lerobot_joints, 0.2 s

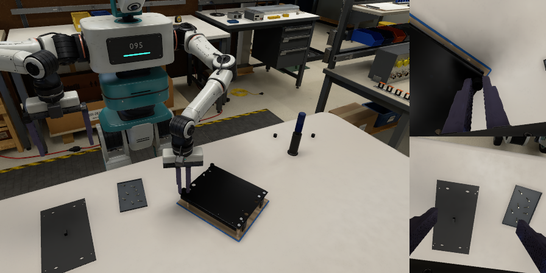R joints 119 67 -111 119 -77 90 -130, 379 -302 261, 0 0 -100, 0 100 0, 128. L joints 84 7 -106 66 -89 72 -140, 522 23 67, 0 0 -100, -34 -94 0, 16. Torso joints 390. Base. Camera 1187 -244 782, -73 38 -57, 45 89 2
{"right_j1.pos": 119.3, "right_j2.pos": 67.0, "right_j3.pos": -111.1, "right_j4.pos": 119.5, "right_j5.pos": -77.3, "right_j6.pos": 89.9, "right_j7.pos": -129.6, "right_grip.pos": 100, "left_j1.pos": 83.6, "left_j2.pos": 7.0, "left_j3.pos": -105.5, "left_j4.pos": 65.5, "left_j5.pos": -89.2, "left_j6.pos": 72.4, "left_j7.pos": -140.5, "left_grip.pos": 13, "t1.pos": 390.2, "forward.pos": 0.0, "left.pos": 0.0, "turn_left.pos": 0.0}

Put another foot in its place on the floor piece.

{"right_j1.pos": 119.3, "right_j2.pos": 67.0, "right_j3.pos": -111.1, "right_j4.pos": 119.5, "right_j5.pos": -77.4, "right_j6.pos": 89.9, "right_j7.pos": -129.6, "right_grip.pos": 100, "left_j1.pos": 83.5, "left_j2.pos": 6.7, "left_j3.pos": -105.5, "left_j4.pos": 65.1, "left_j5.pos": -89.2, "left_j6.pos": 72.4, "left_j7.pos": -140.6, "left_grip.pos": 0, "t1.pos": 390.2, "forward.pos": 0.0, "left.pos": 0.0, "turn_left.pos": 0.0}
